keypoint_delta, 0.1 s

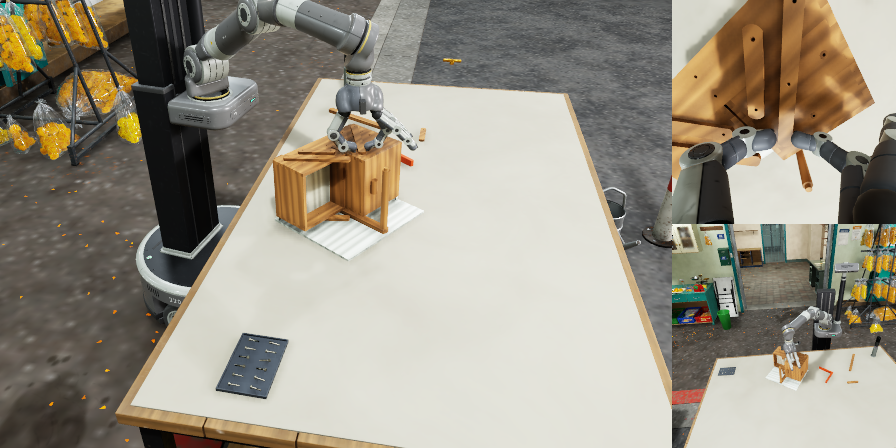R 60 670 1354, 5 100 1, 99 -5 11, 17, tips 0 -21 157, 30 125 157, 0 19 160, -30 124 157. Base. Camera 855, 0 55 84, 100 0 0

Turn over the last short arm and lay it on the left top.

R502498500505500501496501500t500500500i500500500m500500500r500499501 B500500500
